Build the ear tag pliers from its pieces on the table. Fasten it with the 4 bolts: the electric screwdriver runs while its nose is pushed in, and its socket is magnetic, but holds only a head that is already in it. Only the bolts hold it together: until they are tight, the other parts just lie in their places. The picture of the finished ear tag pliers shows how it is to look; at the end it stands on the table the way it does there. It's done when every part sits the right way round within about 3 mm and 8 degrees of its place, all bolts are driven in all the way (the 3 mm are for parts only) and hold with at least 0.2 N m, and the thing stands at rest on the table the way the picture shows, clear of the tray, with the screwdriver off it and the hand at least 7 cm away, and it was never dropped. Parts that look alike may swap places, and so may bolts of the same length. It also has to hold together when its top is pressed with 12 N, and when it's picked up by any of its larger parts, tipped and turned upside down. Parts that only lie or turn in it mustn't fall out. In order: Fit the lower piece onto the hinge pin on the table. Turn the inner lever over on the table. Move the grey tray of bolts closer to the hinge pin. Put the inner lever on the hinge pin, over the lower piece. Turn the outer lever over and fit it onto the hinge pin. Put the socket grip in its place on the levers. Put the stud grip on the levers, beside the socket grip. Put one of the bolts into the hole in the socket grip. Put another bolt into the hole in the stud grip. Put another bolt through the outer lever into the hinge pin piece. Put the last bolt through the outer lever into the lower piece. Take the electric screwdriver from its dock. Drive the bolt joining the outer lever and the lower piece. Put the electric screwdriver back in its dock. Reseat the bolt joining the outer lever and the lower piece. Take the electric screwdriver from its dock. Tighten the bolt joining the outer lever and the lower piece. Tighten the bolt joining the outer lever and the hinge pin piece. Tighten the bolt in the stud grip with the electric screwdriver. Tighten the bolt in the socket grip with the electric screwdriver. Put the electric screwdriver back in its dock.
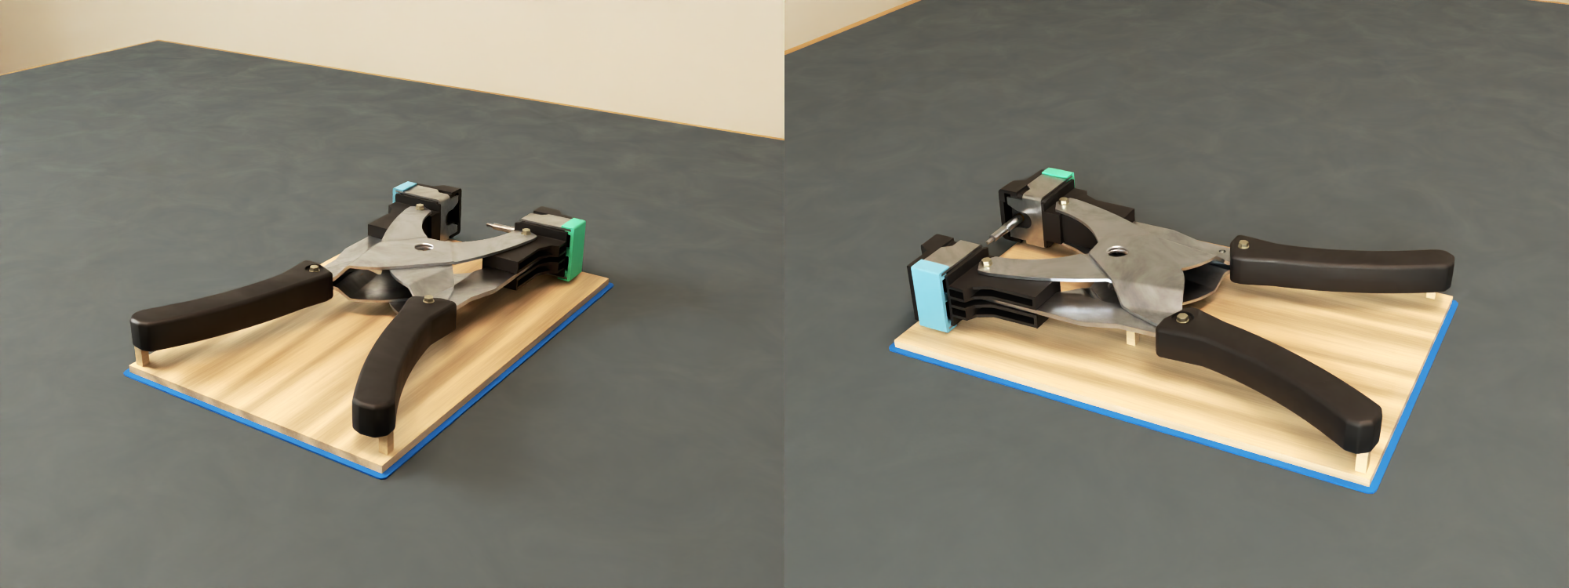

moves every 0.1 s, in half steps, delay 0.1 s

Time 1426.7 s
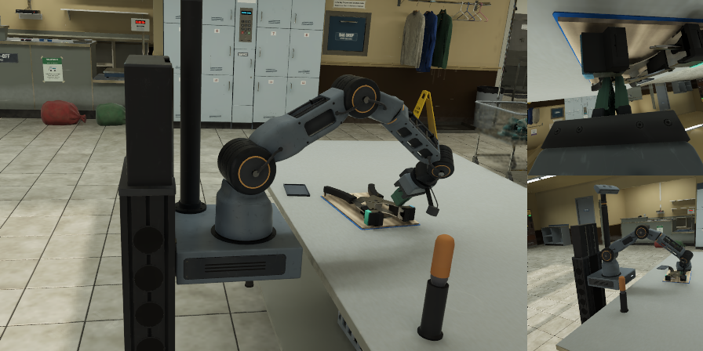C517 R609626617463577553418500443005e561543565

hold
hold
hold
hold
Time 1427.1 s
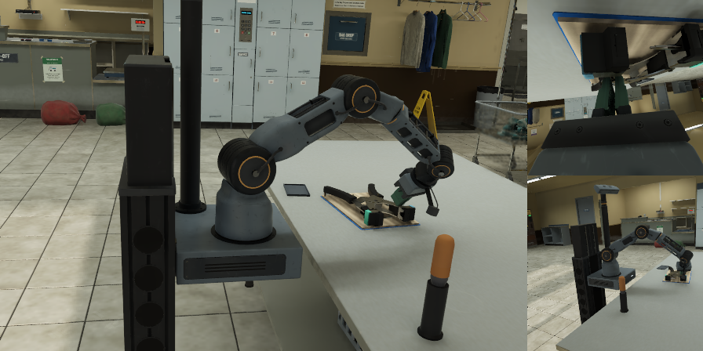C517 R609626617463577553418500443005e561543565

hold
hold
hold
hold
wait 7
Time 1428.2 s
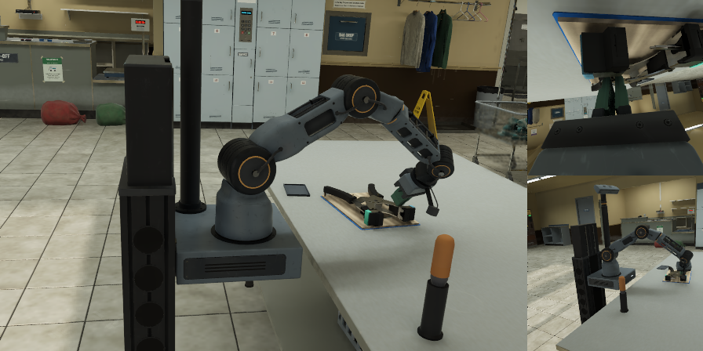C517 R609626617463577553418500443005e561543565

hold
hold
hold
hold
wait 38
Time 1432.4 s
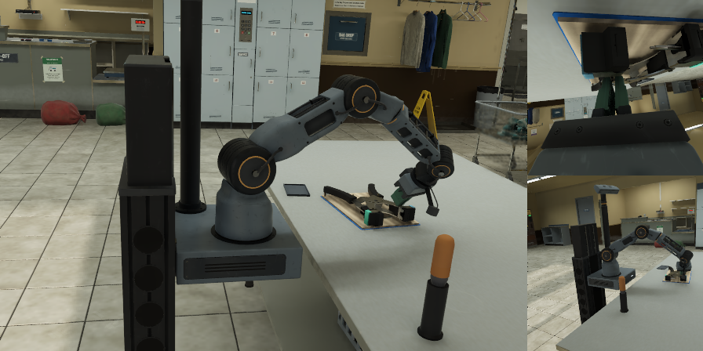C517 R609626617463577553418500443005e561543565

hold
hold
hold
hold
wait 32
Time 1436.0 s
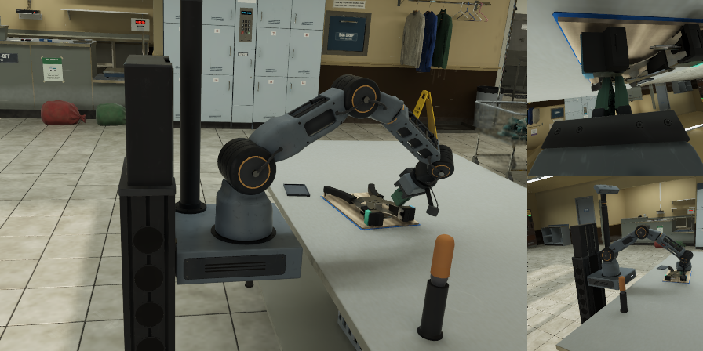C517 R609626617463577553418500443005e561543565

hold
hold
hold
hold
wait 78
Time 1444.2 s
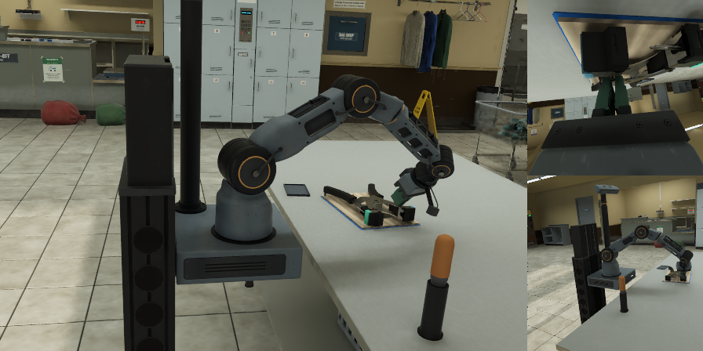C517 R609626617463577553418500443005e561543565

hold
hold
hold
hold
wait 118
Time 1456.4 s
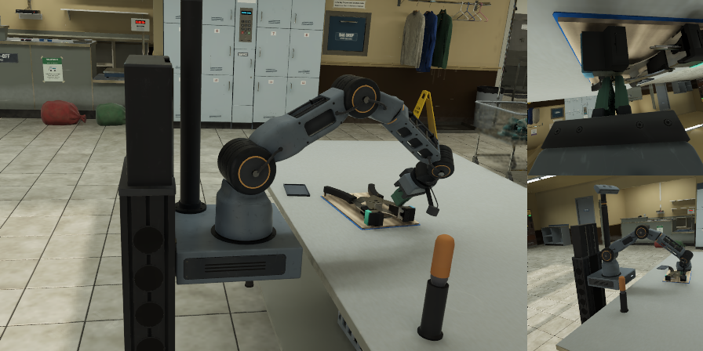C517 R609626617463577553418500443005e561543565

hold
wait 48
R502500498
hold
R500500498
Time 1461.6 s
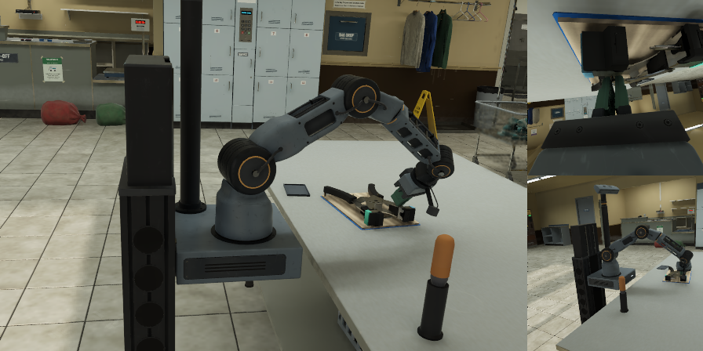C517 R609626617463577553418500443005e561543565

R500502498
hold
R502502498
R502502498
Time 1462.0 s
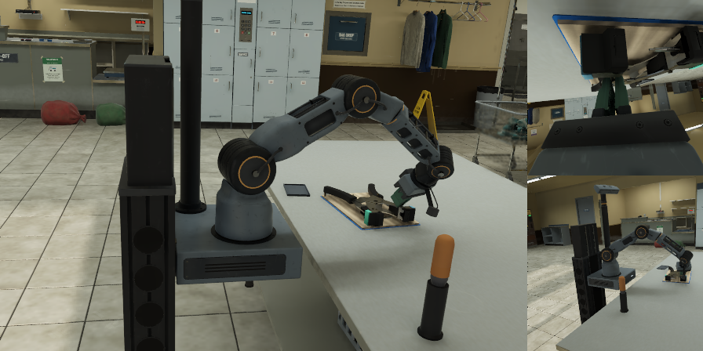C517 R609627616463577552418500443005e561543565

hold
hold
R502500500
hold
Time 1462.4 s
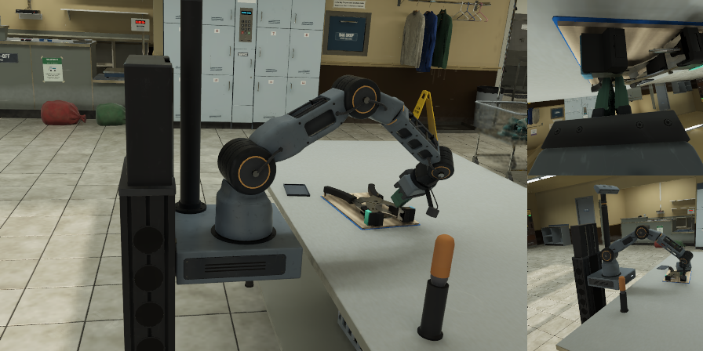C517 R609627616463577553418500443005e561543565

hold
hold
hold
hold
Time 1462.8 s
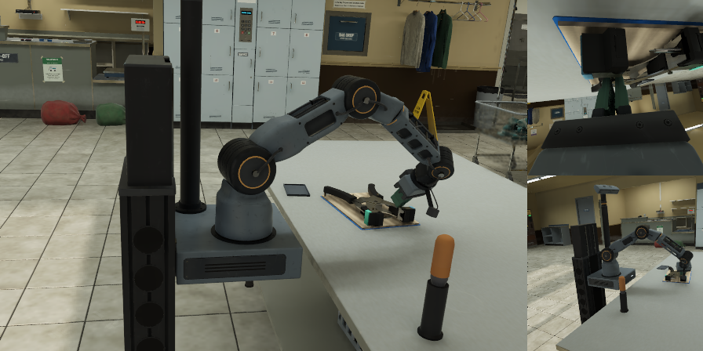C517 R609627616463577552418500443005e561543565

hold
hold
hold
hold
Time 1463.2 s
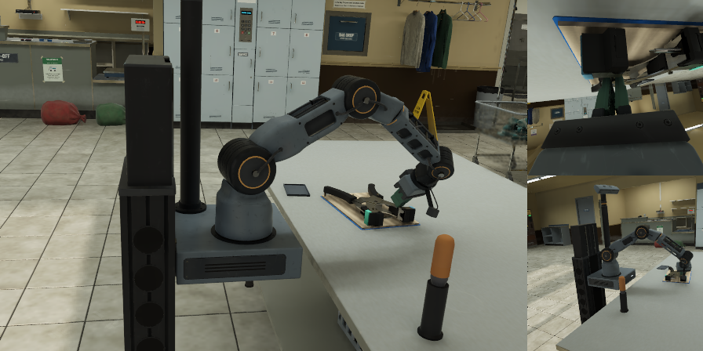C517 R609627616463577553418500443005e561543565

hold
hold
hold
hold
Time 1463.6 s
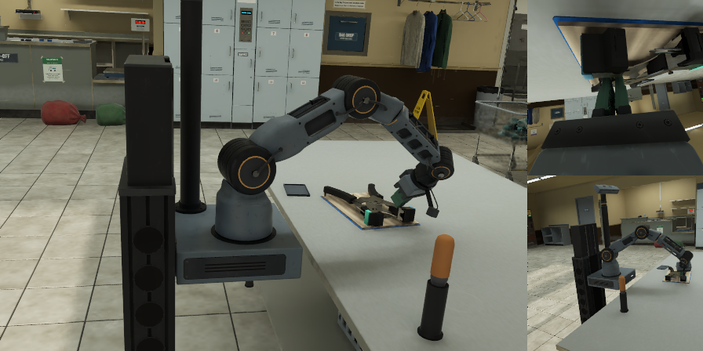C517 R609627616463577553418500443005e561543565

hold
hold
hold
hold
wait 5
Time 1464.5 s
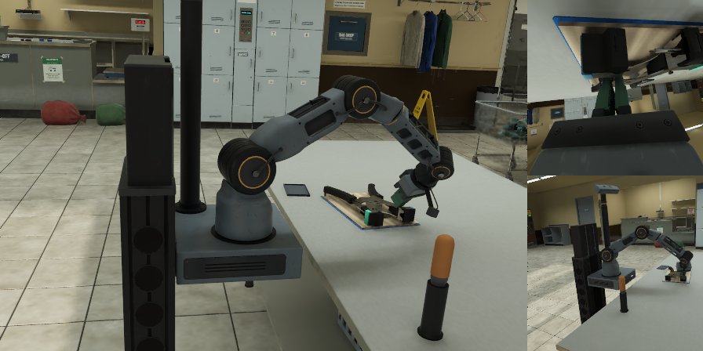C517 R609627616463577553418500443005e561543565

hold
hold
hold
hold
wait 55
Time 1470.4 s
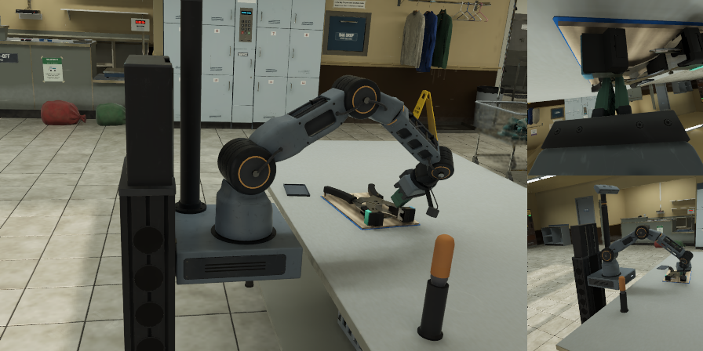C517 R609627616463577553418500443006e561543565

hold
hold
hold
hold
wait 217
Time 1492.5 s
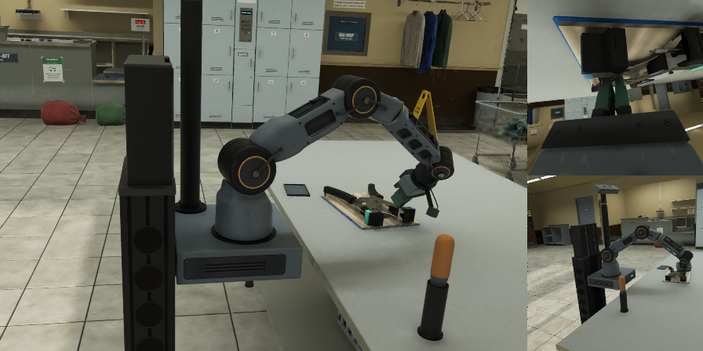C517 R609627616463577553418500443006e561543565

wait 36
R502500500
hold
R502502500
hold
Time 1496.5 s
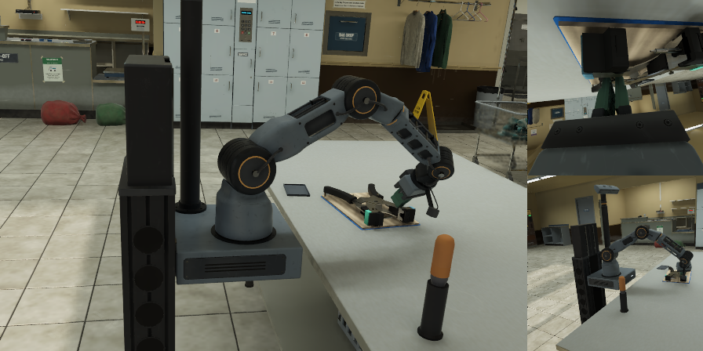C517 R609627616463577552418500443006e561543565

hold
hold
hold
hold
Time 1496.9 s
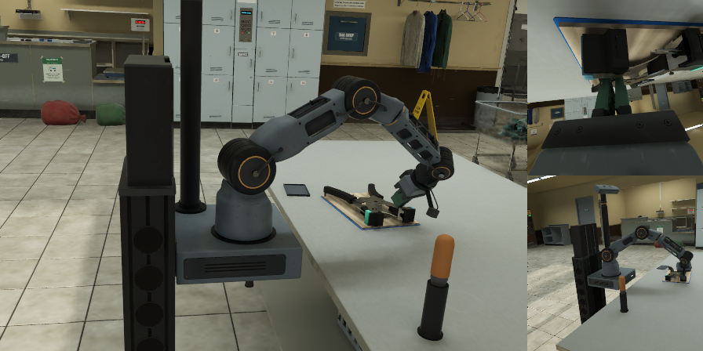C517 R609627616463577553418500443006e561543565

hold
hold
hold
hold
hold
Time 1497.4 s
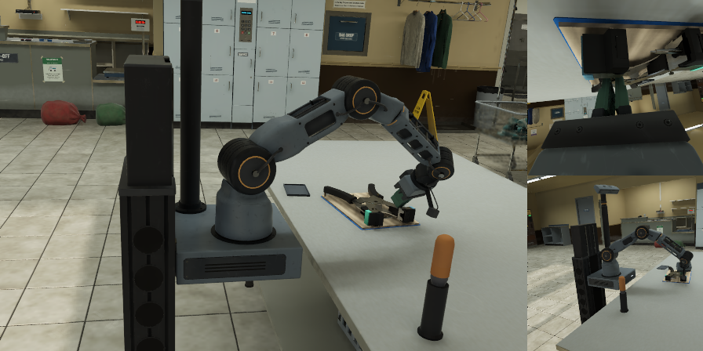C517 R609627616463577553418500443006e561543565

R500500500500500500515
R500500500500500500511
hold
hold
hold
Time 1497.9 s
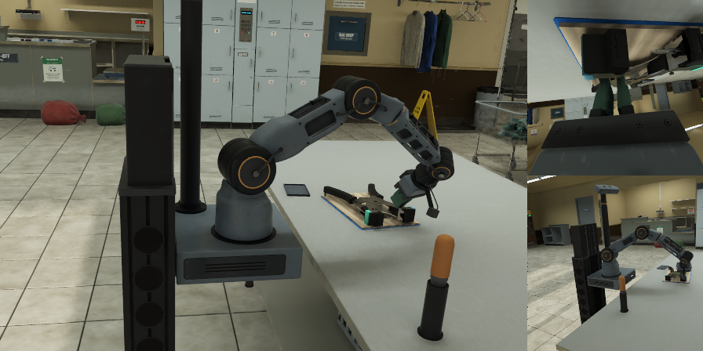C517 R609627616463577553418500443015e561543565

hold
hold
hold
hold
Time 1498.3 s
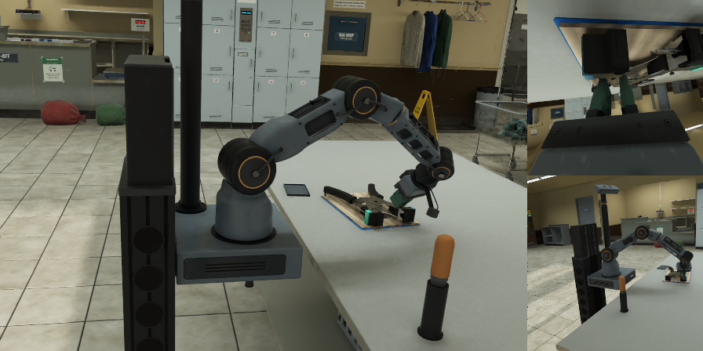C517 R609627616463577553418500443017e561543565

hold
hold
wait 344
R500500500500500500503
R502500502500510500500
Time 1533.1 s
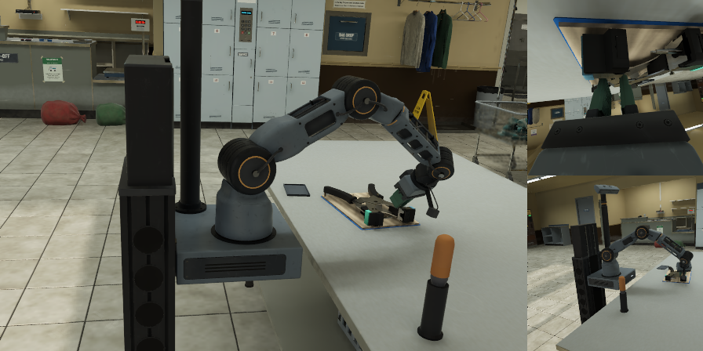C517 R609627616463577553418500443017e561543565

R503500504500522500500
R503498504500530500500
R502498502500530500495
R502502500500520500500
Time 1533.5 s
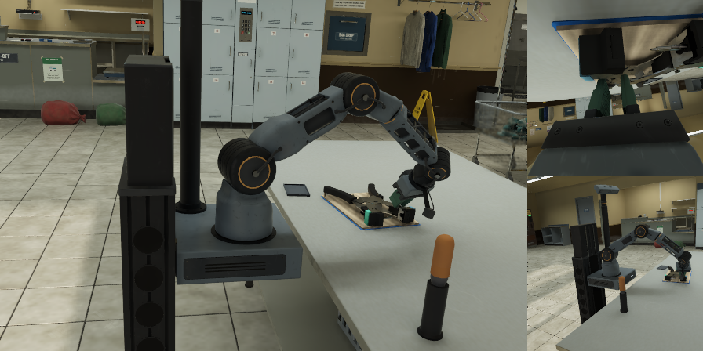C517 R610627617470577557411500454020e560541564

hold
R500504500
hold
hold
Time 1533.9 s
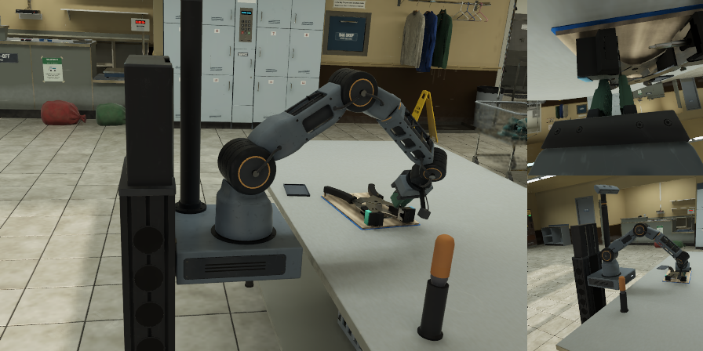C517 R610628617475577559407500462015e559539564

R498504498
hold
R498504500
R500504502
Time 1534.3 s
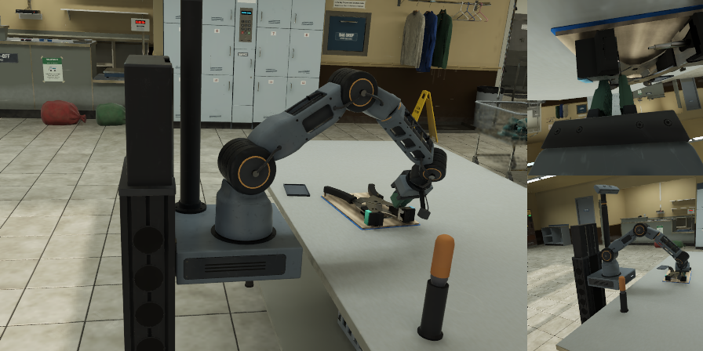C517 R610628617476577559407500462015e559539564

hold
R502502502
hold
hold
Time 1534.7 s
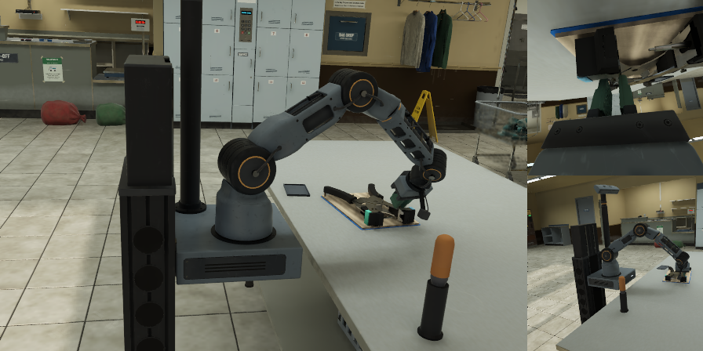C517 R610628617475577559408500462015e559539564

hold
hold
hold
hold
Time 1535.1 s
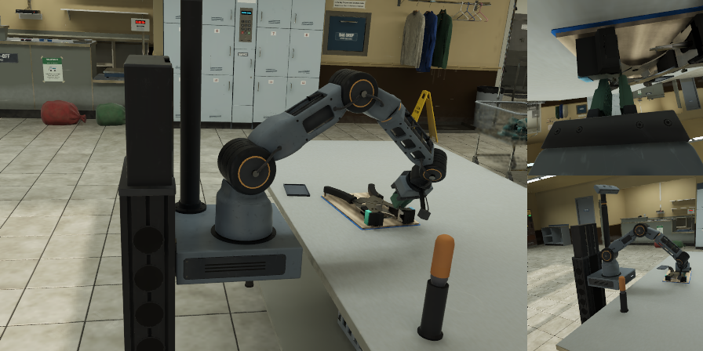C517 R610628617475577559408500462015e559539564

hold
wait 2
R500502500500500500505
R500500500
R500498500
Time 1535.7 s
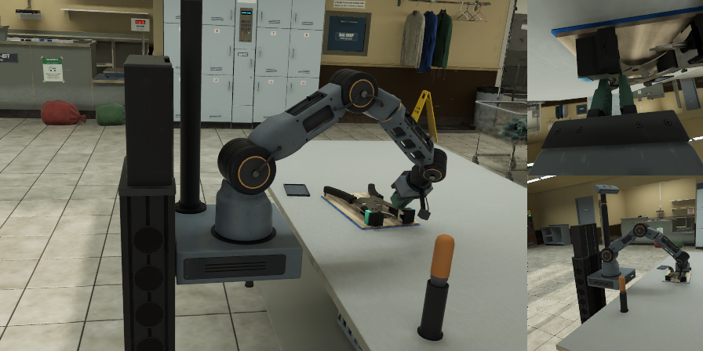C517 R610628617475577559408500462015e559539564

R500494500
R500490498500500500497
R500492498
hold
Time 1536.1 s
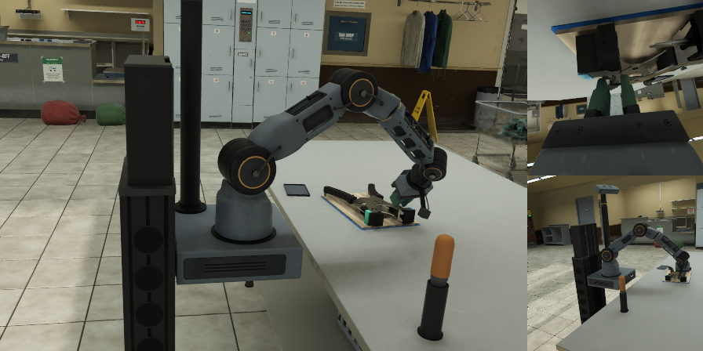C517 R610627617475577559408500462020e558539564

hold
hold
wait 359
R500498500500504500496
R502498500500514500500
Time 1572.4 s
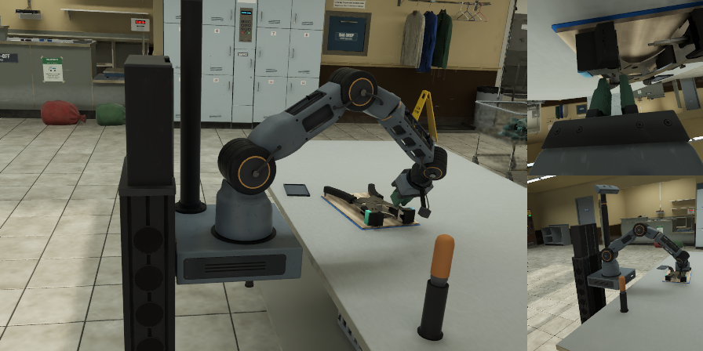C517 R610627617475577559408500462017e558538564

R504498499500522500500
R504500499500528500500
R504500499500532500500
R504498499500532500500
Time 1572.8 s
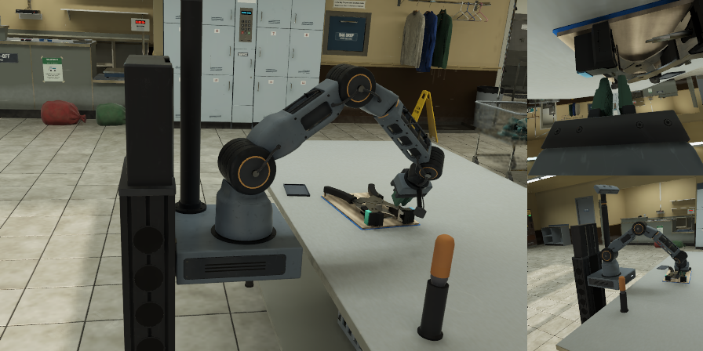C517 R610627617484577562403500475013e557536563

R504500499500530500500
R504502499500526498500
R502504500500520498500
R502504500500510500500
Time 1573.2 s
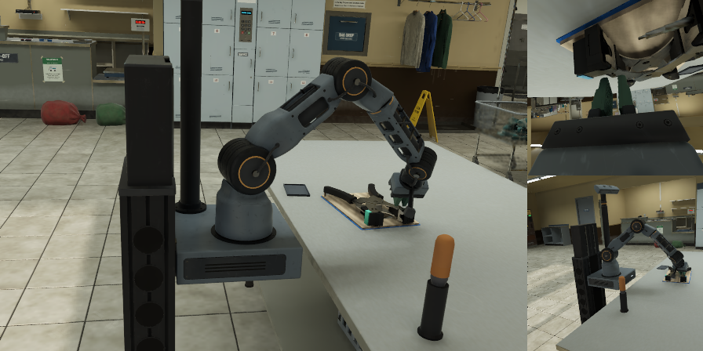C517 R611627617498577564400500496013e554532562

hold
hold
R500500500
R500500500500500500496
R502500500
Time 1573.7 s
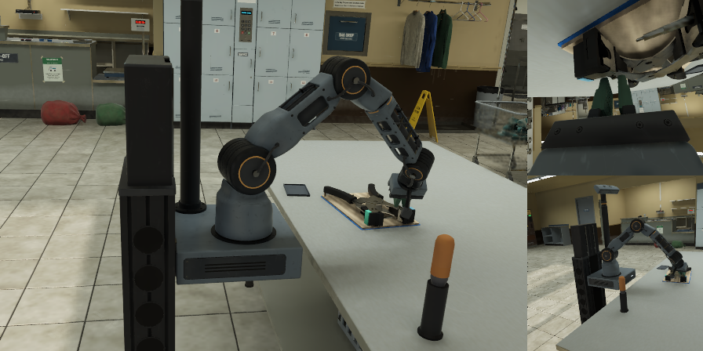C517 R611627617501577564400500501013e553532563

hold
hold
hold
hold
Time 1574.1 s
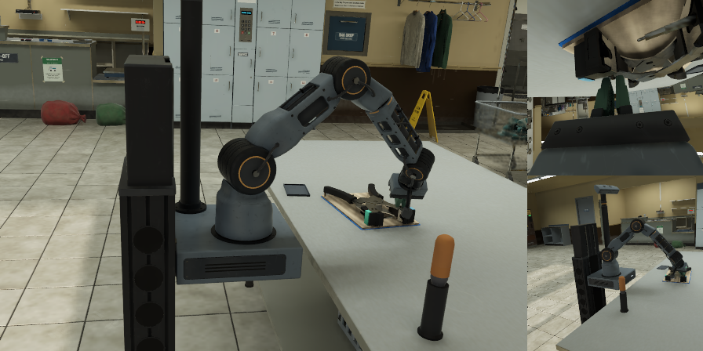C517 R612627617501577564400500501007e553532563

hold
hold
hold
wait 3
R500502500
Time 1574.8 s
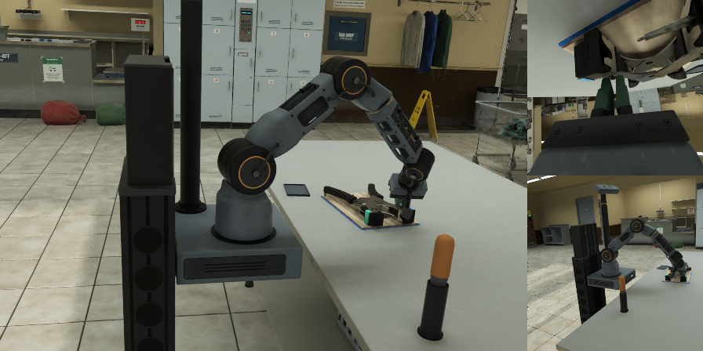C517 R612627617501577564400500501007e553532563

hold
R500500500
hold
hold
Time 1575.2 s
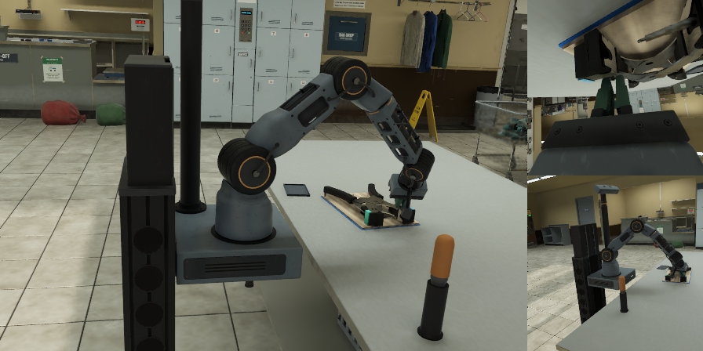C517 R612628617501577564400500501007e553532563

hold
hold
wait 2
R500500500500500500505
hold
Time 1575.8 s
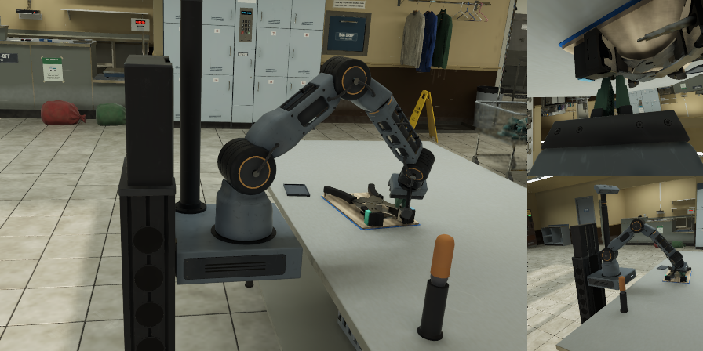C517 R612627617501577564400500501007e553532563

hold
hold
R500498500500500500505
R500496500
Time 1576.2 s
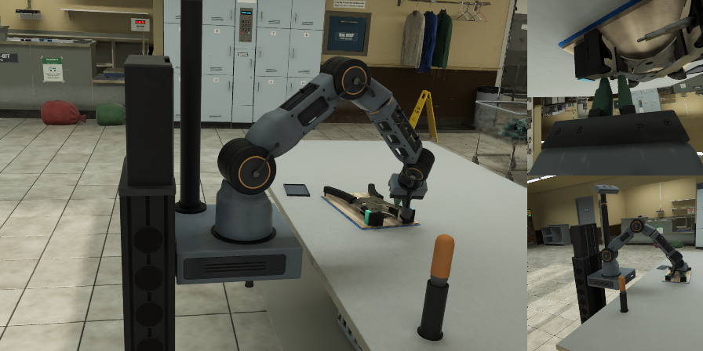C517 R612627617501577564400500501017e553532563

R500494500
R500494500
R500496500
R500498500
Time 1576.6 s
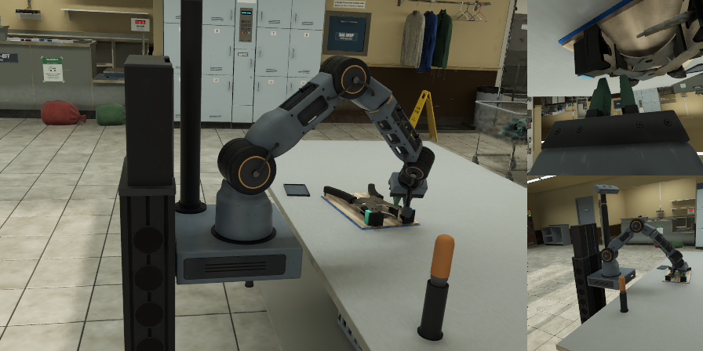C517 R612626617501577564400500501017e553531562

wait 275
R496496503
R493494509500500500483
R487492520500496500500
R479492534500494500500
